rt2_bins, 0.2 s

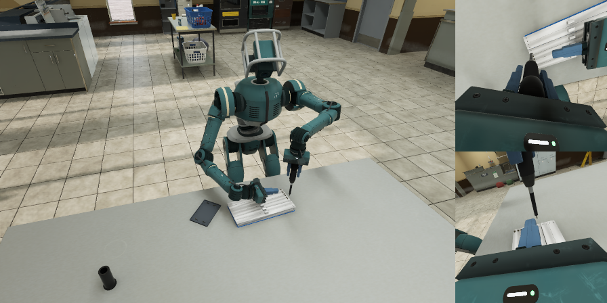R 505 -81 97, 0 98 -20, 100 0 0, 0. L 516 -7 199, 0 0 -100, -50 -87 0, 35. Base. Camera 1366 -572 999, -79 23 -57, 28 96 0

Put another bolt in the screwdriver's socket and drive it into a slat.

0 133 120 122 81 127 128 254 128 129 121 128 128 128 255 128 128 128
